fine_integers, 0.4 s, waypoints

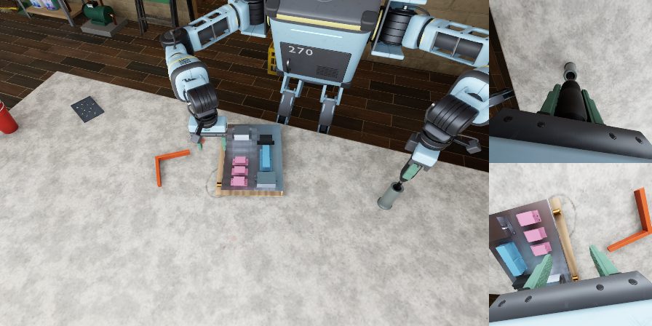R 574 -229 136, 0 0 -100, 31 -95 0, 71. L 519 365 200, 0 0 -100, 97 -23 0, 37. Base. Camera 1093 103 857, -55 -23 -81, -35 94 -3
57363,-22904,13551,-31015,-4851,62,7068,51873,36465,20047,-24588,-19533,-75,3735,0,0,0

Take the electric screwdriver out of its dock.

57367,-22901,13658,-31011,-4852,35,7068,51793,36440,27220,-24602,-19539,-94,2735,3,-18,-1
